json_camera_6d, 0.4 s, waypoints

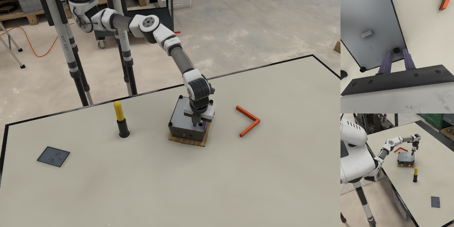R 121 46 1130, 10 58 81, 92 25 -30, 31. Base. Camera 954, -4 -70 -72
{"arm": {"position": [0.121, 0.046, 1.130], "rotation": [0.377, -0.776, 0.505, 0.921, 0.253, -0.297], "gripper": 0.031}, "base": [0.000, 0.000, 0.000]}

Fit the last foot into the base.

{"arm": {"position": [0.121, 0.048, 1.132], "rotation": [0.372, -0.799, 0.473, 0.921, 0.255, -0.295], "gripper": 0.031}, "base": [0.000, 0.000, 0.000]}
